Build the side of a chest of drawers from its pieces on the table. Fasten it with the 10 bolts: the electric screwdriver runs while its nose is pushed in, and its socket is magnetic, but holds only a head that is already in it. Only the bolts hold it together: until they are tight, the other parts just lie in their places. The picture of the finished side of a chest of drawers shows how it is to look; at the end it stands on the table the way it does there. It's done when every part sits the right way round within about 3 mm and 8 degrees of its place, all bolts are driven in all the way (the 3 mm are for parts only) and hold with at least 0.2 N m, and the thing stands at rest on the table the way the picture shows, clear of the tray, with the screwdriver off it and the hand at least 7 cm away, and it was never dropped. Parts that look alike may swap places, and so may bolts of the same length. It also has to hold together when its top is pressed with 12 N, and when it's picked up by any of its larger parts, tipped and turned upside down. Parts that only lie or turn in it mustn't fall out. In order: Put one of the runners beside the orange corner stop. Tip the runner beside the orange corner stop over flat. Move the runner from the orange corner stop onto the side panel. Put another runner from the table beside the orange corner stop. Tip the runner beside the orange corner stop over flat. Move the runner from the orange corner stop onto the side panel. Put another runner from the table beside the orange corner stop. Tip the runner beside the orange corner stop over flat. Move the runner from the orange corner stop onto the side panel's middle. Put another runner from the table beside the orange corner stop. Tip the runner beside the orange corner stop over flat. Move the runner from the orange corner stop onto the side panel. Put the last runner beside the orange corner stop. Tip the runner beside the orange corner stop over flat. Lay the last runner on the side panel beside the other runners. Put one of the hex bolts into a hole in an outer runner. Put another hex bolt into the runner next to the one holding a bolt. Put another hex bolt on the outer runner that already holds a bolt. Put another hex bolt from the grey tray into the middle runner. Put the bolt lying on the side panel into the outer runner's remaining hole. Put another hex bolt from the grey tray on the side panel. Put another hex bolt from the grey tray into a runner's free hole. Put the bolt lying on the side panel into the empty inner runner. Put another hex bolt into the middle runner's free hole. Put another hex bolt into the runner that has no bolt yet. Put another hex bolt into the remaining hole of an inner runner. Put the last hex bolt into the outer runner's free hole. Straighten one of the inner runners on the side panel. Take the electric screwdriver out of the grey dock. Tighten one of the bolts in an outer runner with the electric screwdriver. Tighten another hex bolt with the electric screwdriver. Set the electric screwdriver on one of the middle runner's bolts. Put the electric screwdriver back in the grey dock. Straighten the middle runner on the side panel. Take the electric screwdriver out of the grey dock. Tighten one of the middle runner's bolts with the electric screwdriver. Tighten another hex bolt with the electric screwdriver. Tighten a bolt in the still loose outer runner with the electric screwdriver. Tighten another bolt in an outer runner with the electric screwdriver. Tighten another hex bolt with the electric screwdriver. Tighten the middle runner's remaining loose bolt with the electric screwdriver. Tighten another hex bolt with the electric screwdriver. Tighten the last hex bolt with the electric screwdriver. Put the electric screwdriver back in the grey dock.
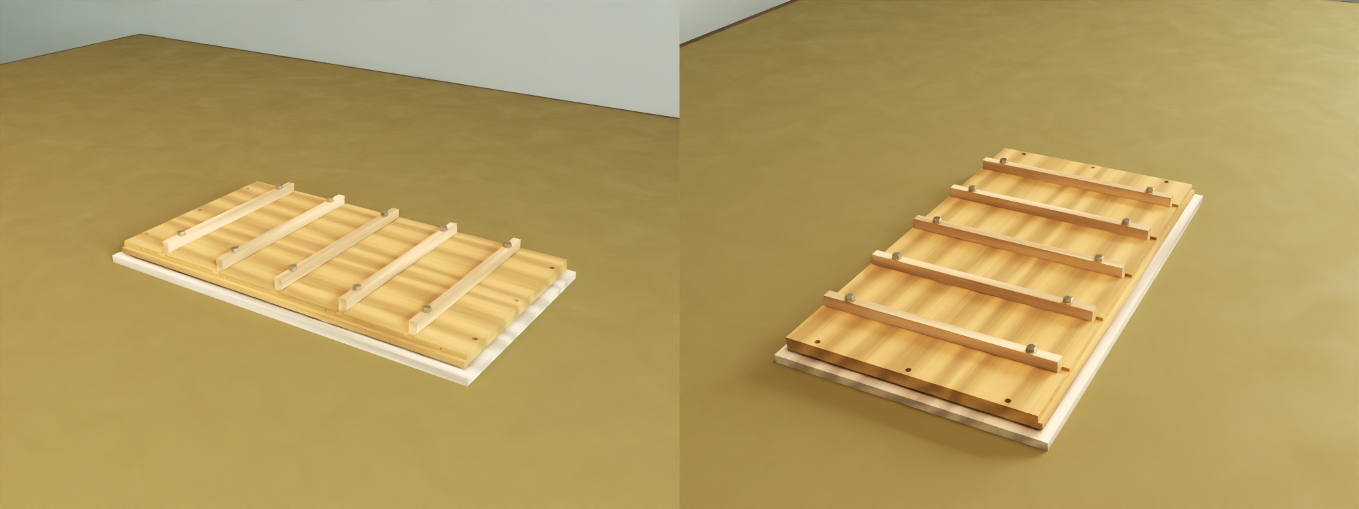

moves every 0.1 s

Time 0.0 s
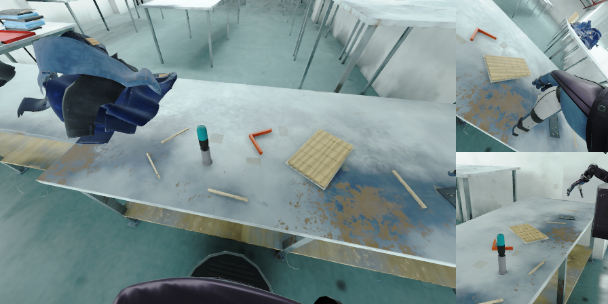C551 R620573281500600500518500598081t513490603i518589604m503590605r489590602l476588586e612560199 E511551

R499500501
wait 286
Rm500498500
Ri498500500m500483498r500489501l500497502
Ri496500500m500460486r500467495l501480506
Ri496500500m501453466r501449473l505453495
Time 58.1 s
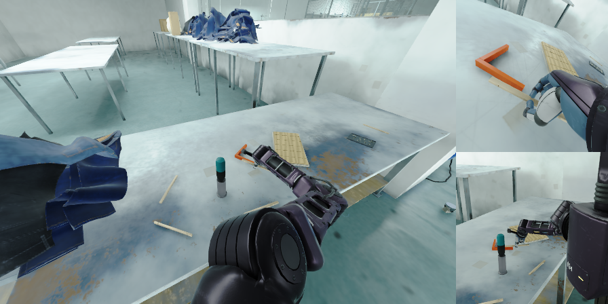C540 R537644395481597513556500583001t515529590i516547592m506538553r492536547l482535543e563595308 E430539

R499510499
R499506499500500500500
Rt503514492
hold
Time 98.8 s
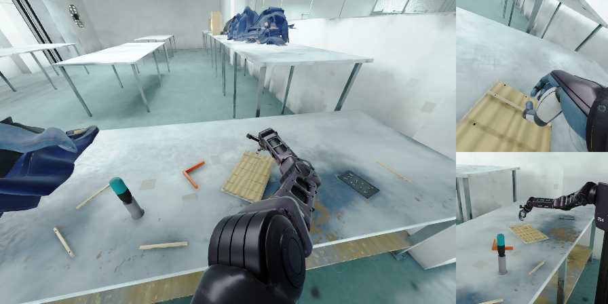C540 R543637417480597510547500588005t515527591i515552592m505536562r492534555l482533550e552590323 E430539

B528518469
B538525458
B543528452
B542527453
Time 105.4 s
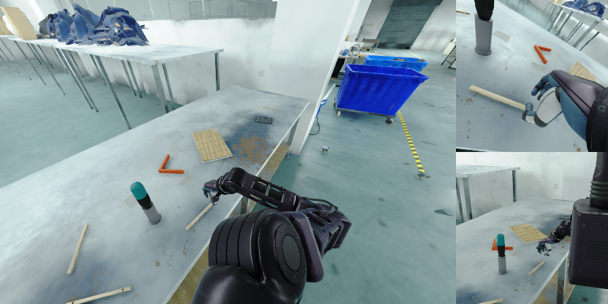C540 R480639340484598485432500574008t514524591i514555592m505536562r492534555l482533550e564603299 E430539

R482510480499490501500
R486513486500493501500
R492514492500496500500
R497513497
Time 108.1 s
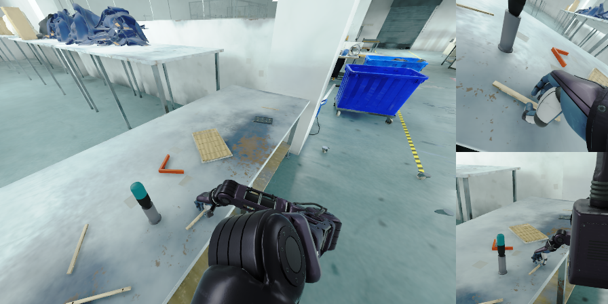C540 R475648333485597483425500566008t514524591i514555592m505536562r492534555l482533550e561607298 E430539

R496509504
R497511504500501500500
R498511503
R498509502
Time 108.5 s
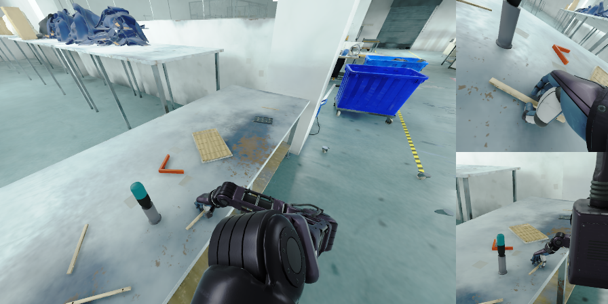C540 R474653335485597483425500566008t514524591i514555592m505536562r492534555l482533550e559608298 E430539

R499506501
R499504499
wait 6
Ri500499500
Rt501505500i501495500
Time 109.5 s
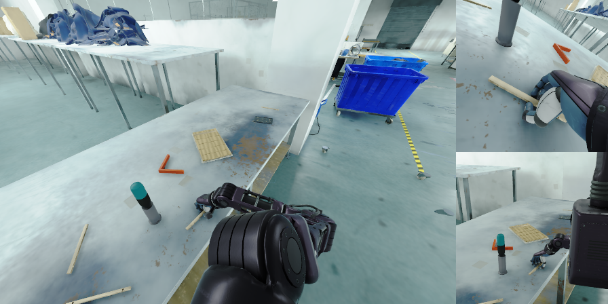C540 R474654335485597483425500566008t514525590i514555592m505536562r492534555l482533550e559609298 E430539

Rt500505500
Ri501495500
R499501500i500495500
Rt500498500i500499500
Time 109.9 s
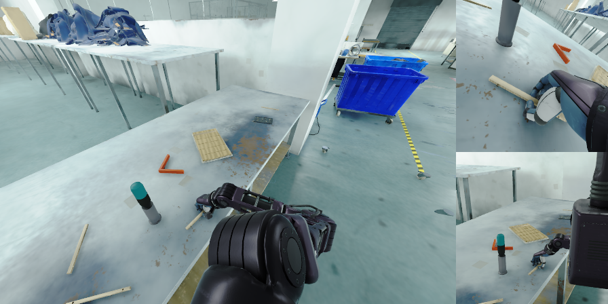C540 R474654335485597483425500566001t515529590i515549592m505536562r492534555l482533550e559609298 E430539

Rt501502498i501496497m500500499
Rt501508495i502491494m500500497r500500498l500500498
Rt501512493i502488492l501500498
Rm500500497r500500497
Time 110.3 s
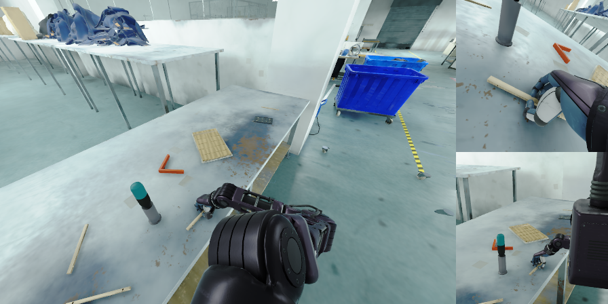C540 R474655335485597483425500566000t515529589i517548591m505536560r492534553l482533548e559609298 E430539

Rt501513494i502486493m500500497l501501498
Rr500500498
Ri502486492m500500497r500500498l500500498
R500500500t503514492r500500498l500500498
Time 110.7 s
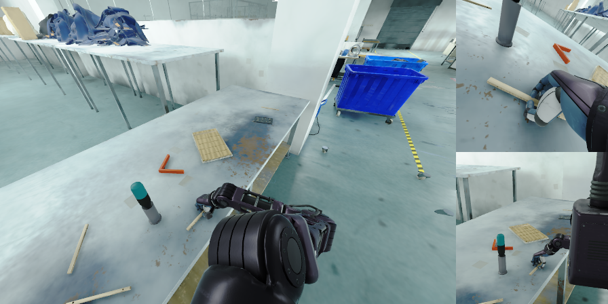C540 R473654335485597483425500566000t514529590i515547592m505536556r492534551l483533546e559609298 E430539

R500498500t503514492m500500498r500500498
R500495499m500500498r500500498l500500498
R500490499t502514492m500501498l500501499
R500485500r499501498l500501499
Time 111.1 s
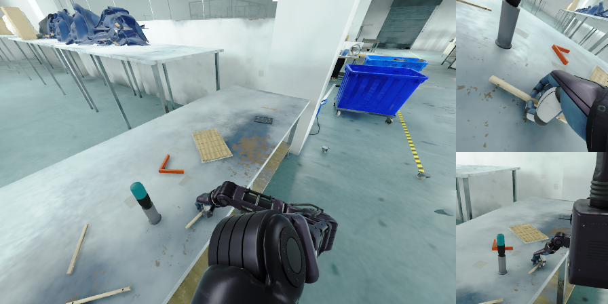C540 R474652335485597483425500566001t515529590i515547592m505537554r492534549l482534544e559608299 E430539

R499480500m500501499
R499477499l500501499
R500475499r500501499
R500476499
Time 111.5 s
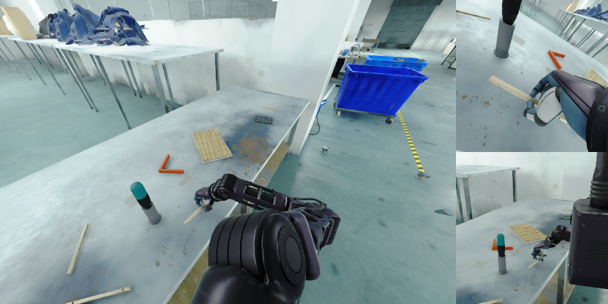C540 R474642335485597483425500566001t515529590i515547592m505538553r491535547l482535543e561605301 E430539

R499480499r500501500
R498485499r500501500
R498492499
hold
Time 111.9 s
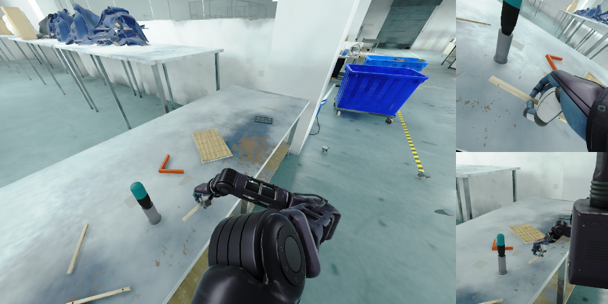C540 R474637335485597483425500566001t515529590i515547592m505538553r492536547l482535543e561603303 E430539

hold
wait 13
Ri503486490
hold
hold
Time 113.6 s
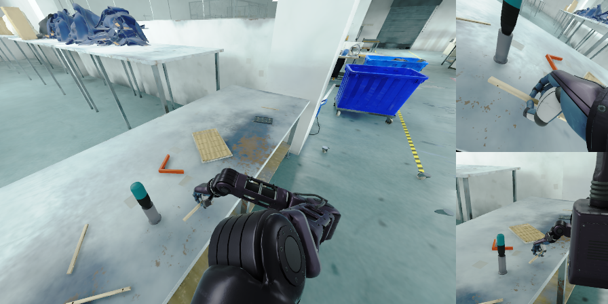C540 R474637335485597483425500566001t515529590i516547592m505538553r492536547l482535543e561603303 E430539

hold
Rt502514493
hold
hold
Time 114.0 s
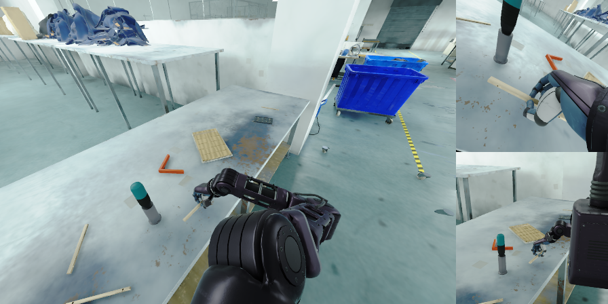C540 R474637335485597483425500566001t515529590i516547592m505538553r492536547l482535543e561603303 E430539

hold
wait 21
B500499503
B498496514
B497492530
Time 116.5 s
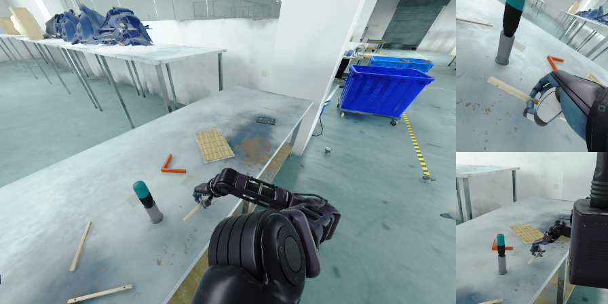C540 R474637335485597483425500566001t515529590i516547592m505538553r492536547l482535543e562603303 E430539

R500500500 B496489541
B496489542
B497492530
B498496515
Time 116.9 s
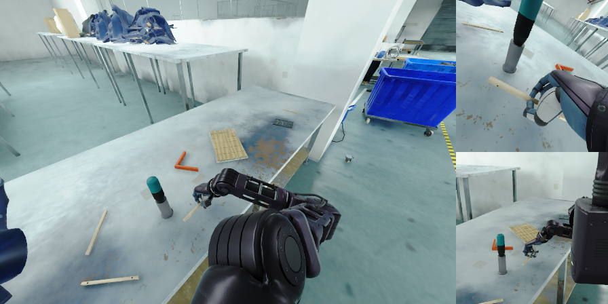C540 R474637335485597483425500566001t515529590i516547592m505538553r492536547l482535543e561603302 E430539

B498496515
B496492529
B494489542
B494489542
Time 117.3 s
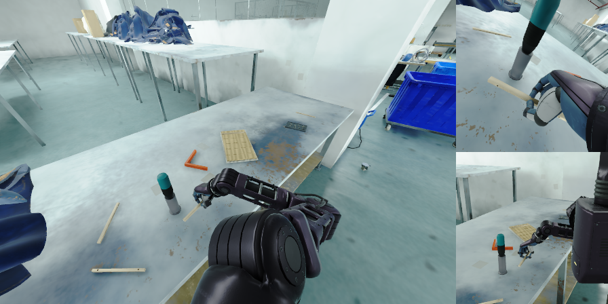C540 R474637335485597483425500566001t515529590i516547592m505538553r492536547l482535543e562603302 E430539

B496492530
B498497513
hold
hold
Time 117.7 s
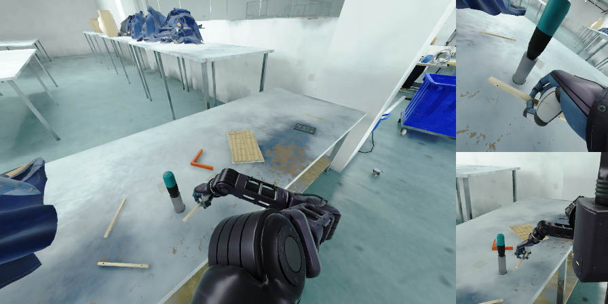C540 R474637335485597483425500566001t515529590i516547592m505538553r492536547l482535543e561603303 E430539

hold
hold
hold
hold
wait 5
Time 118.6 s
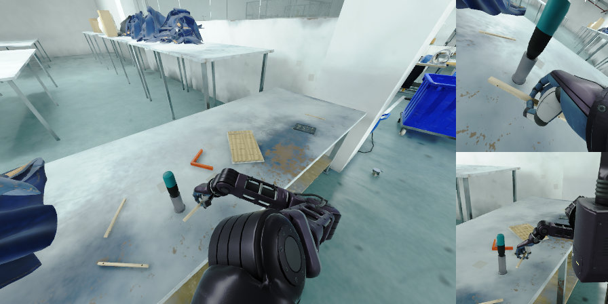C540 R474637335485597483425500566001t515529590i516547592m505538553r492536547l482535543e561603303 E430539

R500499504500498500500
R502498514500496500500
R503497525500492500500
R504496534500490500500
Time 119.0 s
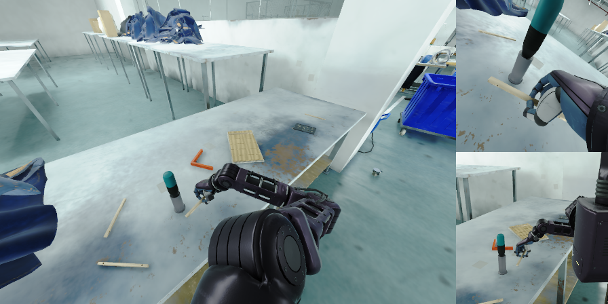C540 R475636341486597482421500562001t515529590i516547592m505538553r492536547l482535543e561600307 E430539

R504494541500488500500
R504492546500487500500
R503490549500486500500
R503490549500485500500
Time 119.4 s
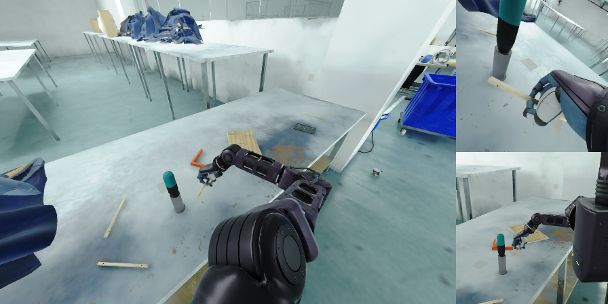C540 R477633359490597479411501546001t515529590i516547592m505538553r492536547l482535543e556591319 E430539

R504491548500485500500
R505492547500486500500
R506493543501490500500
R505496537501495500500
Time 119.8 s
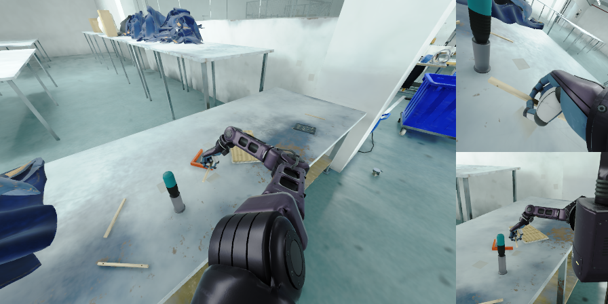C540 R479630379493597477404500528001t515529590i516547592m505538553r492536547l482535543e544585331 E430539

R505498528501500500500
R504499520501506500500
R503502511500512499500
R502503504500517499500
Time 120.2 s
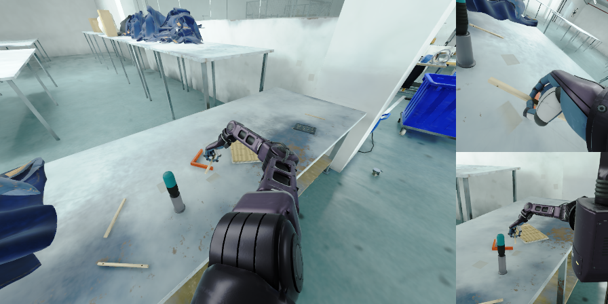C540 R481630388492597477405500532001t515529590i516547592m505538553r492536547l482535543e539582334 E430539

R501504499500519500500
R501503497501519500500
R500503497501519500500
R500503498500519500500e512498493
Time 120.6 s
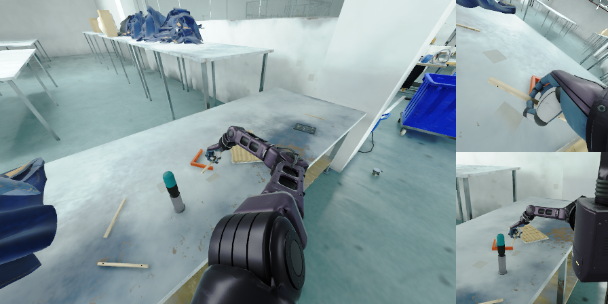C540 R481631388487597480417500556001t515529590i516547592m505538553r492536547l482535543e546585330 E430539

R500503499500519500500
R499503498500519500500
R499503498500519500500
R499503498500519500500
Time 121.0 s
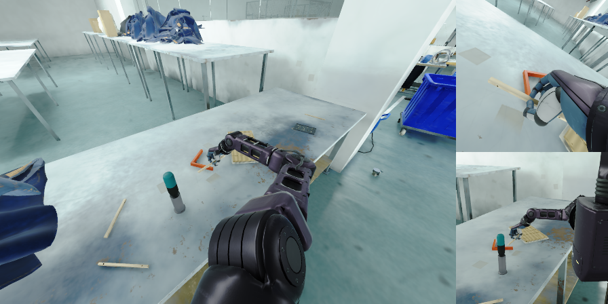C540 R481634388482597485438501578001t515529590i516547592m505538553r492536547l482535543e550585328 E430539

R499503498500519500500
R499502498500519500500
R499502499500519500500
R499503499500520500500
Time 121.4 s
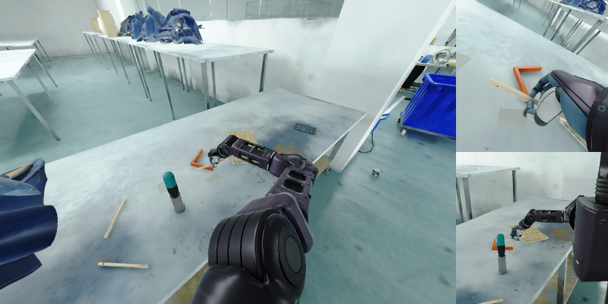C540 R481635388478597490462501592001t515529590i516547592m505538553r492536547l482535543e551587326 E430539

R500503499500520500500e498507499
R500503499500519500500
R500503498500519500500
R500503498500519500500
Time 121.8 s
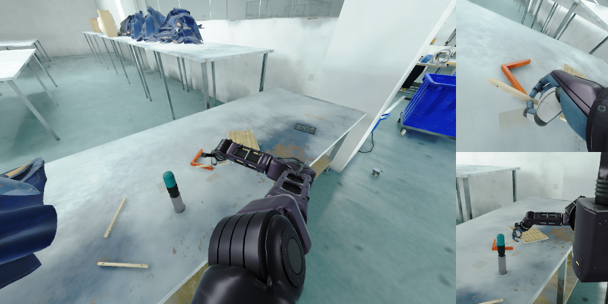C540 R481636388476597497489501599001t515529590i516547592m505538553r492536547l482535543e549590325 E430539

R499503498500519500500
R499503499500519500500
R499504500501518500500
R499505499500517499500e490501506
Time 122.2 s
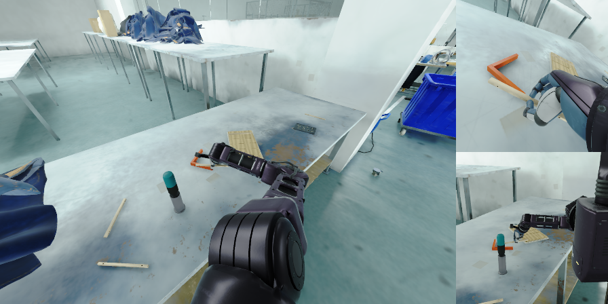C540 R482637388476597504516500599001t515529590i516547592m505538553r492536547l482535543e546594325 E430539

R499508499500515499500e491495508
R498511499500511500500e492495507
R499514499500507500500
R500515500500504500500
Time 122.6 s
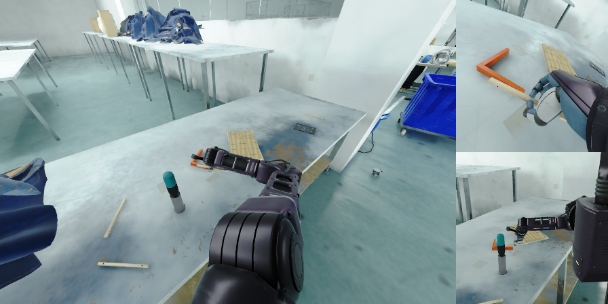C540 R481642388477597508533500594001t515529590i516547592m505538553r492536547l482535543e542593328 E430539

R500514499
R500511499e498503500
R500507498
hold
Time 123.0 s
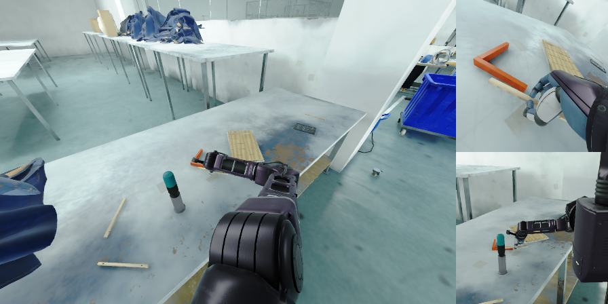C540 R482647388477597508534500594001t515529590i516547592m505538553r492536547l482535543e542594327 E430539

hold
R499500499
hold
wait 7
Rt503514493
